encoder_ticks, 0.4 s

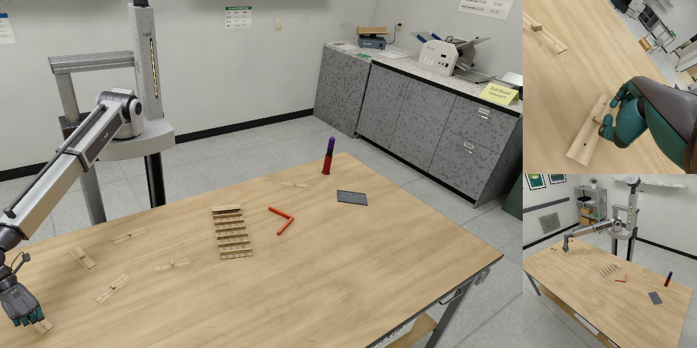R joints 44 77 297 36 -67 -81, 682 -466 790, -3 -1 -100, 90 43 -3, 2, tips 18 32 104, 18 63 105, 6 36 87, -9 31 79, -18 33 70. Torso joints 675. Base. Camera 1597 -279 1815, -69 47 -55, 53 85 6
2547,2919,297,2453,1283,1128,2,18,32,104,18,63,105,6,36,87,-9,31,79,-18,33,70,675,0,0,2048

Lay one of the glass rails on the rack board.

2550,2916,297,2454,1285,1124,2,18,32,104,19,63,105,6,36,86,-9,31,78,-17,33,71,675,0,0,2048
